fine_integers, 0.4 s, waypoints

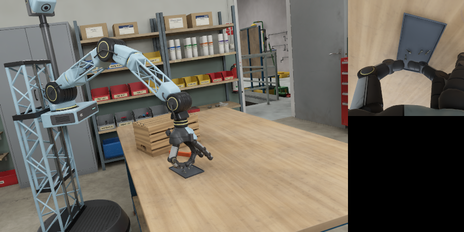R 767 -476 793, -3 -5 -100, 74 67 -6, 6, tips 0 -16 158, 30 125 157, 0 14 160, -30 124 157. Base. Camera 860 -1593 1250, -10 97 -20, 99 7 -13
76689,-47585,79281,-12666,-28591,883,624,0,-1590,15753,3034,12499,15652,0,1364,16017,-3034,12428,15706,0,0,0

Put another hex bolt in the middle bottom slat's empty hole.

76679,-47694,76809,-11803,-28932,480,624,0,-1582,15764,3034,12560,15631,0,1359,16024,-3034,12350,15788,-1,-1,-4
